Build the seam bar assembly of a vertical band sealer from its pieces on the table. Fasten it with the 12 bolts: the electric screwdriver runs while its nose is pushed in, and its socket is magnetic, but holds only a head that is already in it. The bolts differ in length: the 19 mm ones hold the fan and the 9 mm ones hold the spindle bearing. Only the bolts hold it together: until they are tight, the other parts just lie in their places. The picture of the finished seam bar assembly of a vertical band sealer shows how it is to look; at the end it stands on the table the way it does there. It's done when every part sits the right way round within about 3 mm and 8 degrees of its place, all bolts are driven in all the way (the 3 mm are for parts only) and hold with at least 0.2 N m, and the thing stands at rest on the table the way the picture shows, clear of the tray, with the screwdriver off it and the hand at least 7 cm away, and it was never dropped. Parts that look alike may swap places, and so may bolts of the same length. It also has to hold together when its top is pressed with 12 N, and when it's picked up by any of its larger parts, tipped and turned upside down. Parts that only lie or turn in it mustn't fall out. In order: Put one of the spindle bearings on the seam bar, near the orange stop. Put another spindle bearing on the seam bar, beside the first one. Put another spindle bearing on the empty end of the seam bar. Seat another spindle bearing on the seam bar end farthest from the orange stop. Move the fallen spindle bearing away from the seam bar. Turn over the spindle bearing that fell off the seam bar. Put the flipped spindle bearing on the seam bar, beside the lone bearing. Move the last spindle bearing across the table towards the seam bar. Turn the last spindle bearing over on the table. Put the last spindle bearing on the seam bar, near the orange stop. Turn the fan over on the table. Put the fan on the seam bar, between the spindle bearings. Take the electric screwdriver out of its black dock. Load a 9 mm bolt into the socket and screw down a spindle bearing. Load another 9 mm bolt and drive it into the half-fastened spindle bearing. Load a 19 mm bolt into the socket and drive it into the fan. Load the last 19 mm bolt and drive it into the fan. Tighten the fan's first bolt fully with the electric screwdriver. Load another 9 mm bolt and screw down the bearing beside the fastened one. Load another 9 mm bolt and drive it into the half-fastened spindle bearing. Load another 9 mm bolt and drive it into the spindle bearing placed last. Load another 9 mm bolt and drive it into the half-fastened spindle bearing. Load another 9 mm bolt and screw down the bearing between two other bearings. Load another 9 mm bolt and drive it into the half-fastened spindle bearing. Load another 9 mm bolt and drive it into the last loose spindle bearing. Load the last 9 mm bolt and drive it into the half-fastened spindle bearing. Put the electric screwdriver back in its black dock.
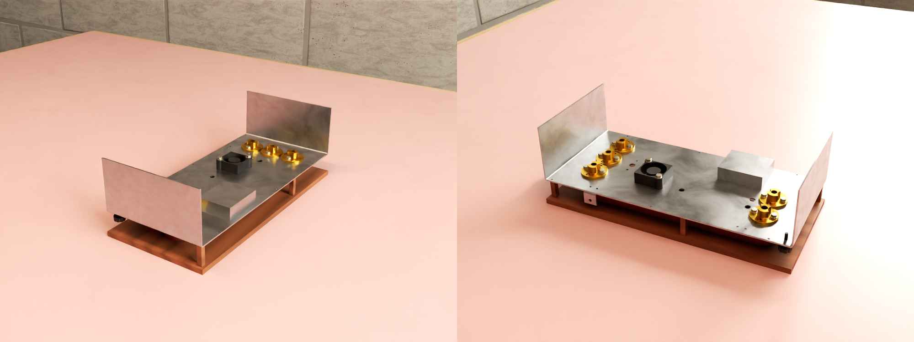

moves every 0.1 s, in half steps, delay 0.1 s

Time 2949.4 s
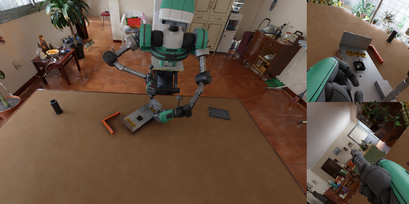C542 R525634416573492432431488428000t565595580i521534565m505531557r489529552l473535566e432625496 L520676412437549560569500572002t518465606i518441608m506457574r490459566l478461560e608640471

hold
hold
L500500500
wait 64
R510496499 L503498499
R532488495 L506498499
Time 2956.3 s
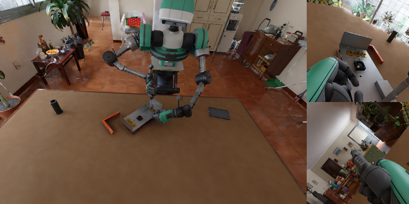C542 R525634416573492432432488428000t565595580i521534565m505531557r489529552l473535566e432625496 L519676412437549560569500572002t518465606i518441608m506457574r490459566l478461560e608640471

R546486492 L514498497
R543496493 L518496498
R529506495e522514478 L521498497
R513508499 L520498499
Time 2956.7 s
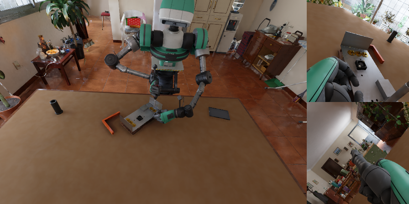C542 R531632415573491432432488428000t565595580i521534565m505531557r489529552l473535566e437629492 L521676411437549560569500572002t518465606i518441608m506457574r490459566l478461560e609640472

R503504499 L522502500
R500502500 L520500499
R500502500 L518502498
R500502500 L517502497
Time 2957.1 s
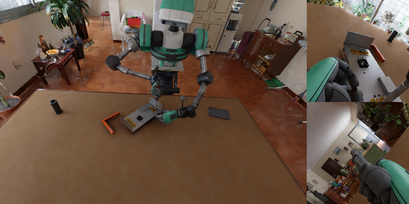C542 R534634415573492432431488428000t565595580i521534565m505531557r489529552l473535566e439630490 L525676411437549560569500572002t518465606i518441608m506457574r490459566l478461560e611640472

R500502500 L514502497
hold
L503500499498500499500
hold
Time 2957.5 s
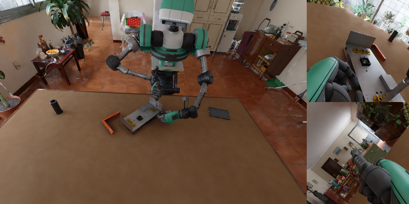C542 R534634415573492432432488428000t565595580i521534565m505531557r489529552l473535566e439631490 L528677410437549560569500572002t518465606i518441608m506457574r490459566l478461560e612640472

hold
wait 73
R502502501
R502506501
R502508501
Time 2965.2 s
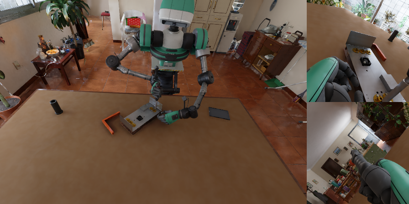C542 R534634415573492432432488428000t565595580i521534565m505531557r489529552l473535566e439631490 L528677410437550560569500572002t518465606i518441608m506457574r490459566l478461560e612640472

R499506502
R499504502
hold
R500502500
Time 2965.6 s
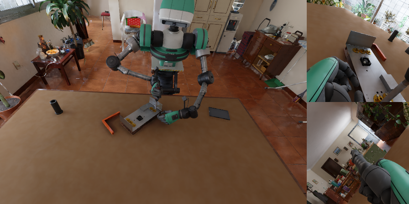C542 R534636415573492432432488428000t565595580i521534565m505531557r489529552l473535566e439631491 L528677410437550560569500572002t518465606i518441608m506457574r490459566l478461560e612640472

hold
hold
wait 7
R500500500
R500502500
